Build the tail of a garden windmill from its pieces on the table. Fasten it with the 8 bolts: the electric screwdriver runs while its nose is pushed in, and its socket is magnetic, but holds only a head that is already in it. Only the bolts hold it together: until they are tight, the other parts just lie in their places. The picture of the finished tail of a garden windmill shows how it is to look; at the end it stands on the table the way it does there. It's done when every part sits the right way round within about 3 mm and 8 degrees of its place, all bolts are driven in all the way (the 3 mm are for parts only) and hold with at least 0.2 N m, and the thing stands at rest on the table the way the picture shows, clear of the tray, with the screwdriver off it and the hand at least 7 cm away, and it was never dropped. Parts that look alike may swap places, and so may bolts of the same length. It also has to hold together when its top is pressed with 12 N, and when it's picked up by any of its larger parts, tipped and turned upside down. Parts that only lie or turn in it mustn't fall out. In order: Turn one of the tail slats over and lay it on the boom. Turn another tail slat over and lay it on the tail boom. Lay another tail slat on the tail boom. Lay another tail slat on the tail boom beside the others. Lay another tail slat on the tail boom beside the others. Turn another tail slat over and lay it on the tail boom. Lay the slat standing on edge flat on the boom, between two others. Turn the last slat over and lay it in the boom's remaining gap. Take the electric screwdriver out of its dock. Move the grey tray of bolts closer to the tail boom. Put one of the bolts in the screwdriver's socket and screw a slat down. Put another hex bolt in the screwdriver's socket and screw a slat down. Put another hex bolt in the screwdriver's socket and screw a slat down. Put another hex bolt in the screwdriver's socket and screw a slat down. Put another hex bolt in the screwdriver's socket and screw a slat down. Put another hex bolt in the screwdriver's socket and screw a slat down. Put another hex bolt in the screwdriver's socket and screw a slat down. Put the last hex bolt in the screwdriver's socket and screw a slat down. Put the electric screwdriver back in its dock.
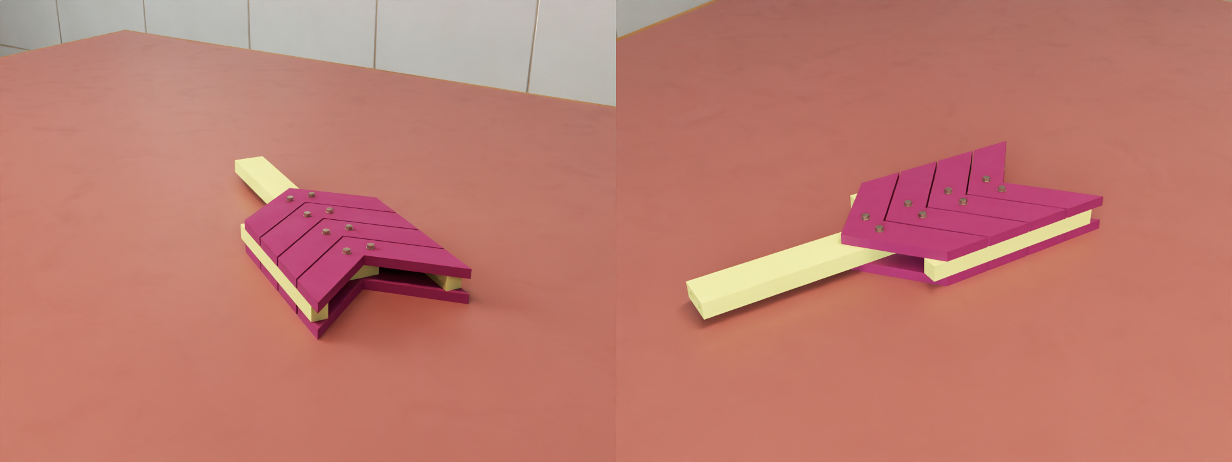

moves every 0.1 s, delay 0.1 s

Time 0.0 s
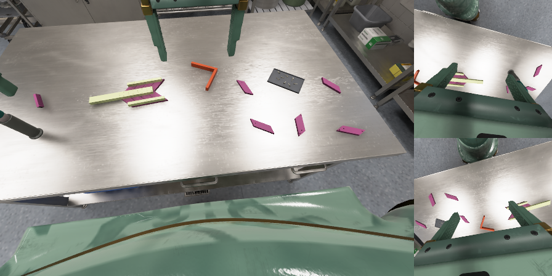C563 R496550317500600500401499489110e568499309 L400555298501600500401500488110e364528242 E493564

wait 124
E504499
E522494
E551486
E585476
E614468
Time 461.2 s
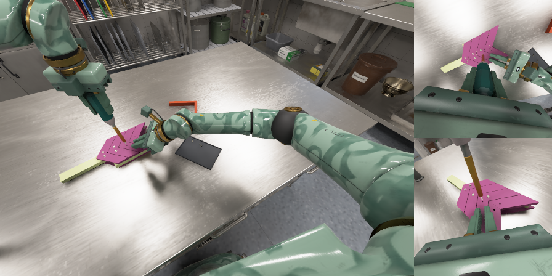C552 R435617334414551503504500600009e552575318 L428579335500600501600500497030e395521270 E482552

L500502499
L501503499
L500503500
L500502500
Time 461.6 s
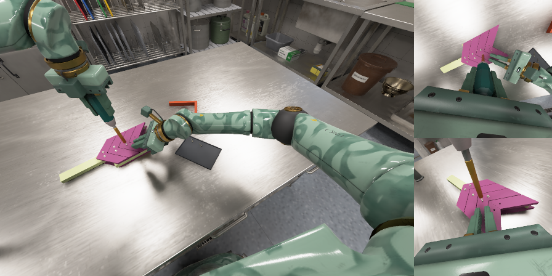C552 R435617334414551503504500600009e552575318 L428580335500600501600500497030e395521270 E482552

L500502499
L500502499
hold
L500501500
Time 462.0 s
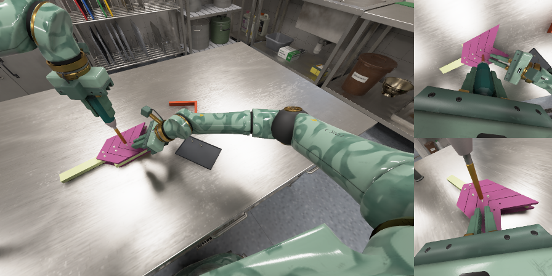C551 R435617335414551503504500600009e552575318 L428581334500600501600500497030e395522270 E482552

hold
L500499500
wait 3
L500501500
L500503500
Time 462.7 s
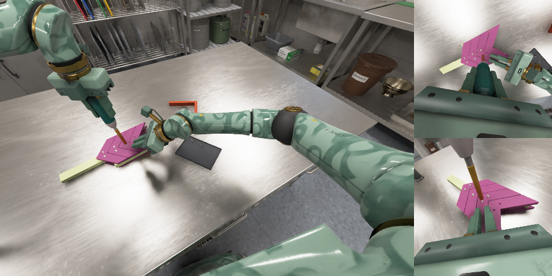C552 R435617334414551503504500600009e552575318 L428582334500600501600500497030e395522270 E482552

L500504500
L500504500
L500505500
L500506500
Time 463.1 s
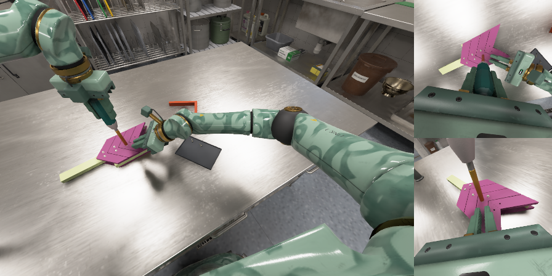C551 R435617335414551503504500600009e552575318 L428583335500600501600500497030e395523270 E482552

hold
hold
hold
L500504500
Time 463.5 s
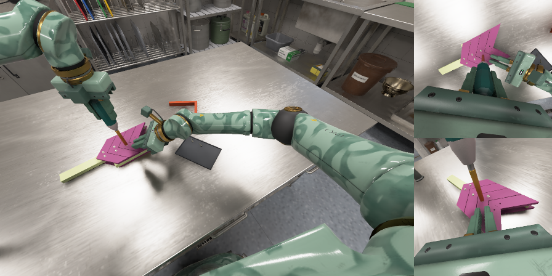C551 R435617335414551503504500600009e552575318 L428584335500600501600501497030e395524270 E482552

hold
hold
L500505501
hold
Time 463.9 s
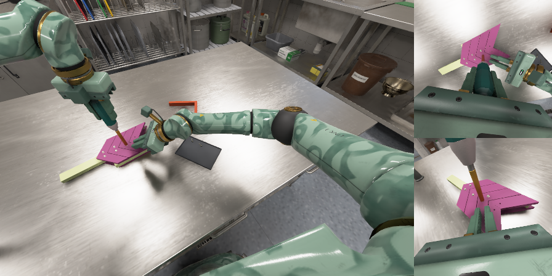C551 R435617335414551503504500600009e552575318 L428584335499600501600501497030e395524270 E482552

L500504500
hold
hold
hold
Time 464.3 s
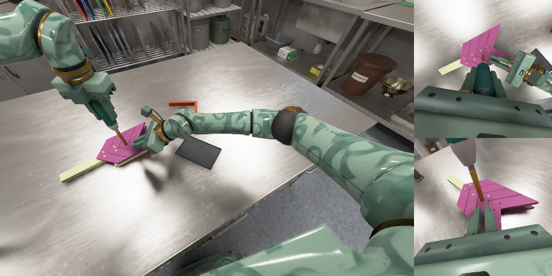C551 R435617335414551503504500600009e552575318 L428584335499600501600501497030e395524270 E482552

L500505500
hold
hold
hold
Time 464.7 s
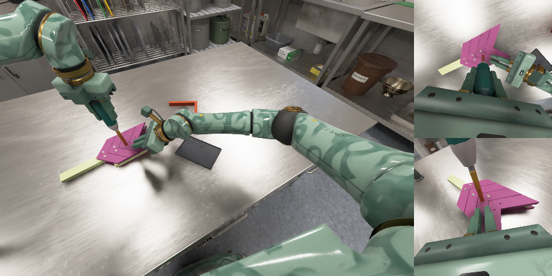C551 R435617335414551503504500600009e552575318 L428584335499600501600501497030e395524270 E482552

hold
L500505501
hold
hold
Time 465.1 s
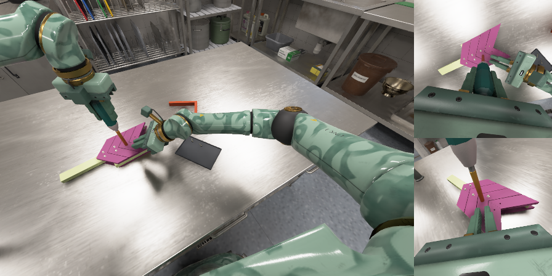C551 R435617335414551503504500600009e552575318 L428585335499600500600501497030e395524271 E482552

hold
L500505500
hold
hold
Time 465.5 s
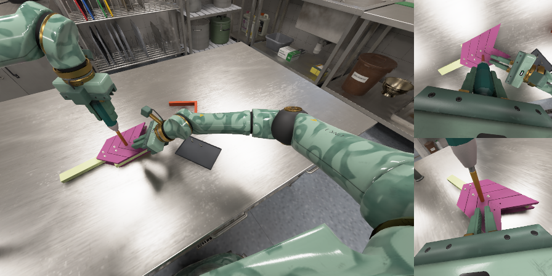C551 R435617335414551503504500600009e552575318 L428585335499600501600501497030e395524271 E482552

hold
hold
hold
L500505500
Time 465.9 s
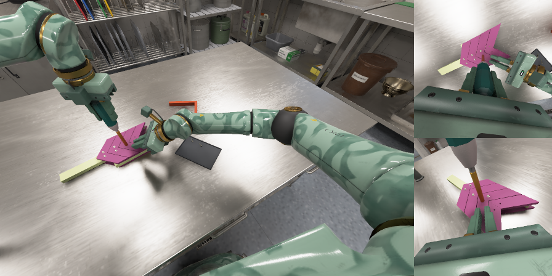C551 R435617335414551503504500600009e552575318 L428585335499600501600501497030e395524271 E482552

hold
hold
hold
hold
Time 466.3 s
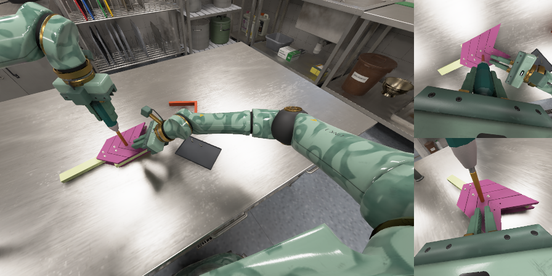C551 R435617335414551503504500600009e552575318 L428585335499600501600501497030e395524271 E482552

L500505500
hold
hold
hold
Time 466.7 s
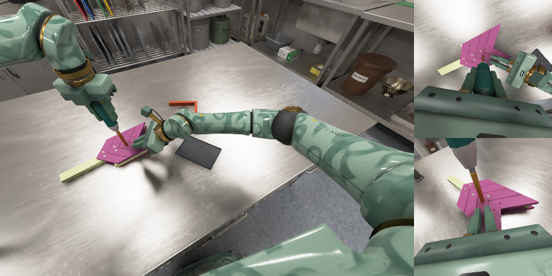C551 R435617335414551503504500600009e552575318 L428585335499600501600501497030e395525271 E482552

hold
L500505500
hold
hold
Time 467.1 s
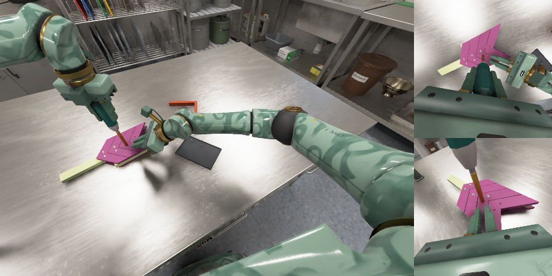C551 R435617335414551503504500600009e552575318 L428585335499600501600501497030e395525271 E482552

hold
L499505501
hold
L500505500
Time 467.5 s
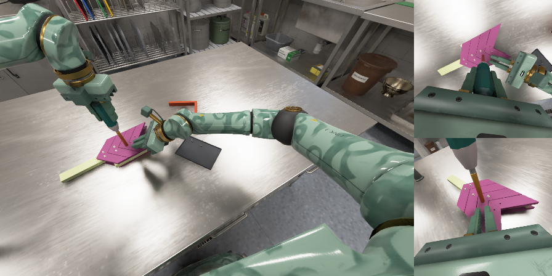C551 R435617335414551503504500600009e552575318 L428585335500600500600500497030e395525271 E482552

hold
hold
hold
hold
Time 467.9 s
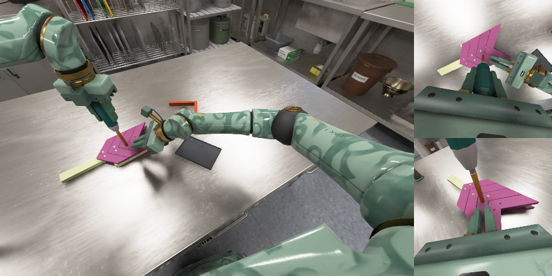C551 R435617335414551503504500600009e552575318 L428585335499600501600501497030e395525271 E482552

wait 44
L500504500
L500502500
L500499501
L500496501
L500492500
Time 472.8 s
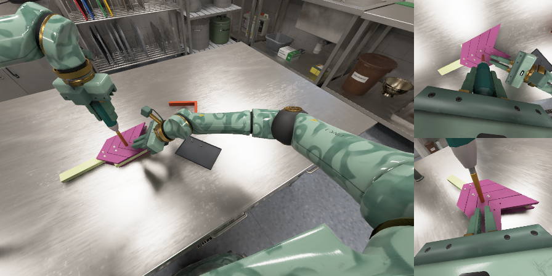C551 R435617334414551503504500600009e552575318 L428585335499600500600501497030e395524271 E482552

L500486500
R503502499 L500482500501500499500
R505499499 L501482501500500497500
R510493500 L500484503499500493500
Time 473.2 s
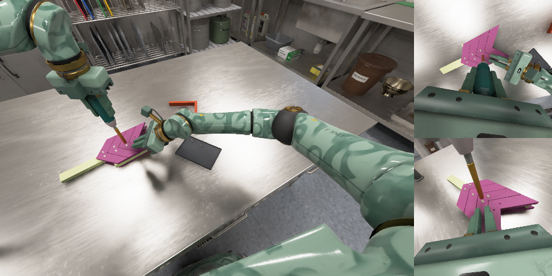C552 R436617334414552503504500600009e552575318 L428580335500600501600500497030e395522270 E482552

R515487500500500499500 L500486503500500489500
R523483500501499499500e523486508 L501491503500500485500
R528483499503497497500 L500495504500500483500
R532486501509493493500 L500497505499500482500
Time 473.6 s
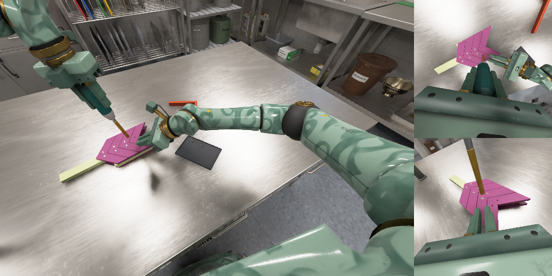C552 R442612334415553503503499600009e560571320 L428574336517599500599483497030e393522268 E482552

R533488502515488489500 L499497504499500482500
R531494503521481484500 L500497503500500483500
R529499504525475481500 L499497503500500485500
R526501504525473480500 L499497503500500489500
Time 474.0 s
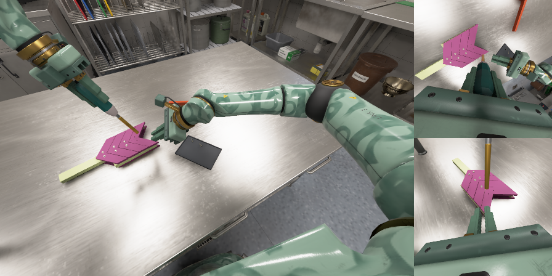C552 R456607335424565502484479596009e568558323 L428573338543590499590457497030e391528268 E482552

R524501503523472480500 L501498501500499494500
R523501503521468480500
R523501504520465480500 L500499499500500499500
R523503504518464480500
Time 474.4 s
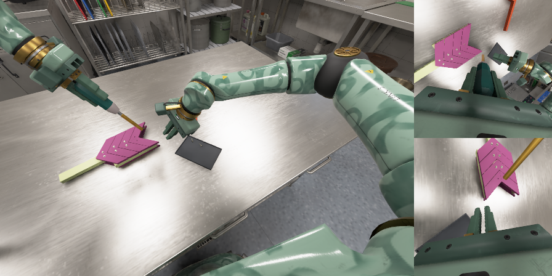C552 R467608337446584500438460567009e566543326 L428572339552585499585448498030e391531268 E482552

R523504504516463481500
R521504503513462482500
R519505503511461483500
R518508502508459484500
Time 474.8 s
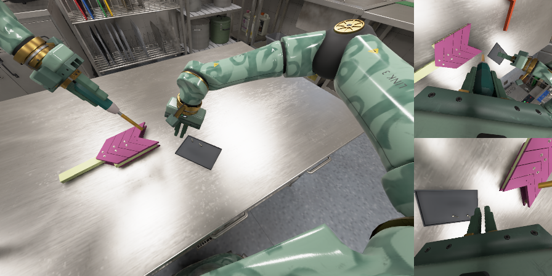C552 R477610339471596499405471513009e560534326 L428572339553585499585447498030e391531268 E482552

R518510503506459485500
R519511504504465487500
R519512505503472490500
R517512504502483494500
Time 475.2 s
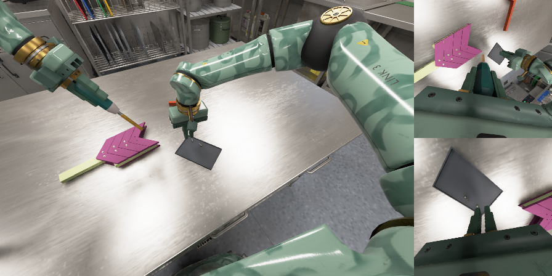C552 R485614341493600499411493455009e553530325 L428572339553585499585447498030e391531268 E482552

R514511503501492497500
R510509501500497498500
R506506501
R503502500
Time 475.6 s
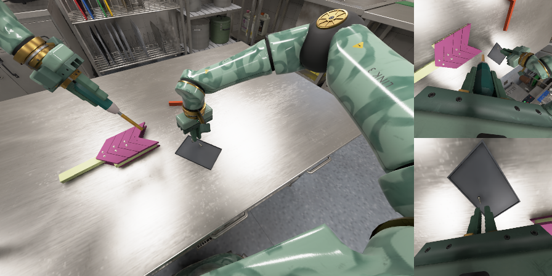C552 R491619342500600499420500440009e553531326 L428572339553585499585447498030e391531268 E482552

hold
hold
hold
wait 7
R502501498
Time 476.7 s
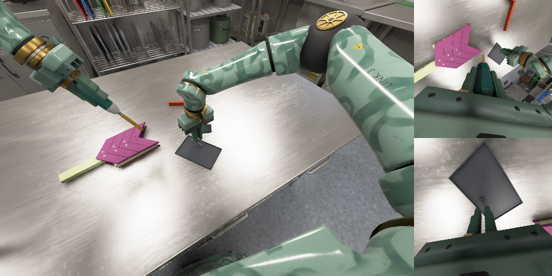C552 R492620342500600499420500440009e554531326 L428572339553585499585447498030e391531268 E482552

R504502495
R506504492
R507505491
R507506491
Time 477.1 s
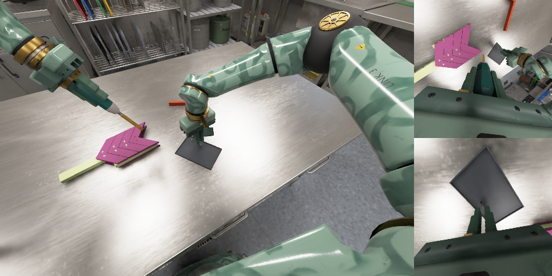C552 R493621340500600500420500440009e555532326 L428572339553585499585447498030e391531268 E482552

R506507493500501500500
R503507496
R501505498500500500503
R500503499500500500503
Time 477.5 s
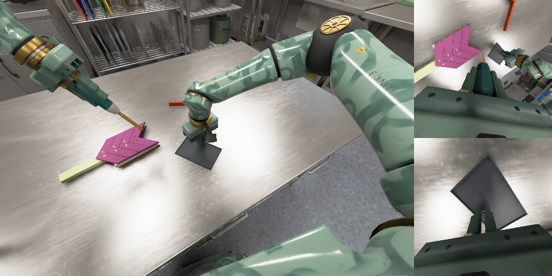C552 R495625338500600499419500441009e557533326 L428572339553585499585447498030e391531268 E482552

R500501499500500500497
R500500499
R500500499
hold
R500500499500500500497
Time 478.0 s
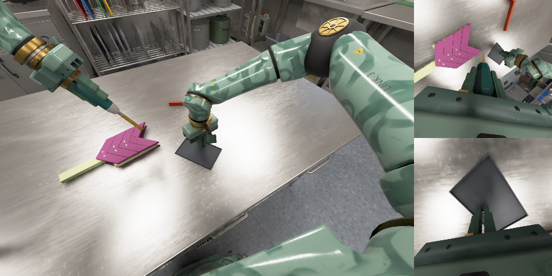C552 R495625338500600499419500441006e556534326 L428572339553585499585447498030e391531268 E482552

R500500499500502500500
R501500498500505500500
R500499497500512500500
R499499496500520500500
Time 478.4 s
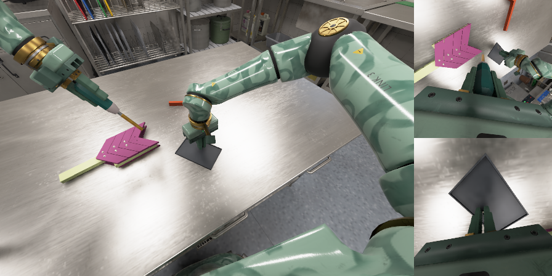C552 R495625337500600499416500446006e557534326 L428573339553585499585447498030e391531268 E482552

R499499494500524500500
R500499494500526500505
R500499495500520500500
R500499497500511501500
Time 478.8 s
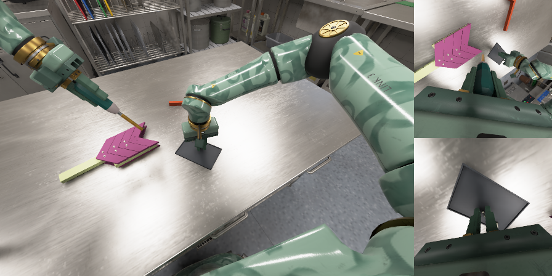C552 R495625335500600499402500479011e557534326 L428572339553585499585447498030e391531268 E482552

hold
R501499500500501500500
hold
R500498499
R500495500
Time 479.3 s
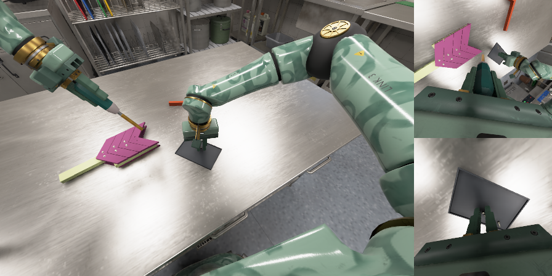C552 R495625335500600499401500486011e558535326 L428572339553585499585447498030e391531268 E482552

R499490502
R499489506
R498491510
R498493511
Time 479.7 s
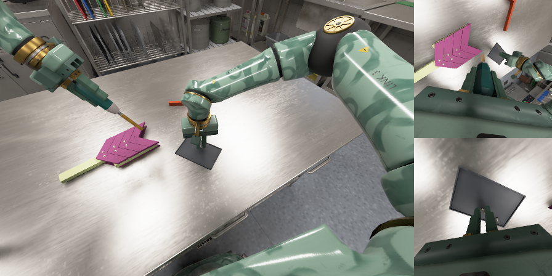C552 R494622336500600499401499485011e558533326 L428572339553585499585447498030e391531268 E482552

R499495509
R500497505
R500498502
hold
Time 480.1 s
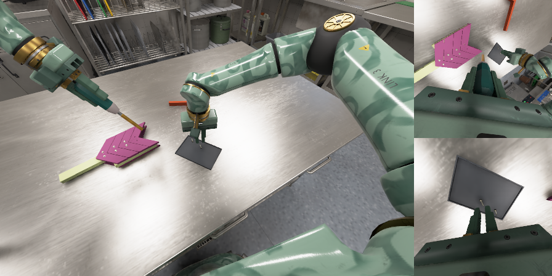C552 R494620340500600499401499485011e557532326 L428573339553585499585447498030e391531268 E482552

hold
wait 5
R500501499500499500503
R500503498500496500500
R501506497501493500494
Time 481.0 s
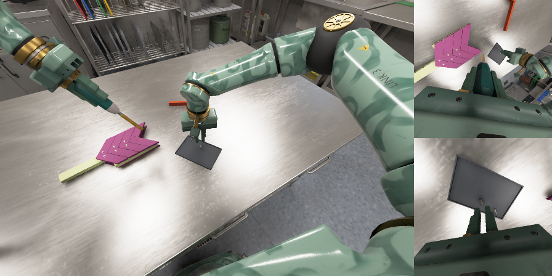C552 R494620341500600499401500485014e557532326 L428572339553585499585447498030e391531268 E482552

R501509497501491500500
R500509497500492500500
R500508498
R500506499500498500500
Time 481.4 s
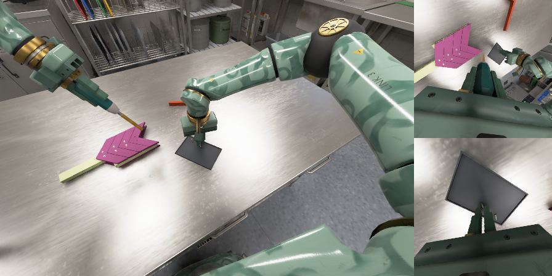C552 R494624340500600499404500473007e556534326 L428572339553585499585447498030e391531268 E482552

R500503499
R500501499
hold
R500501499500500500493
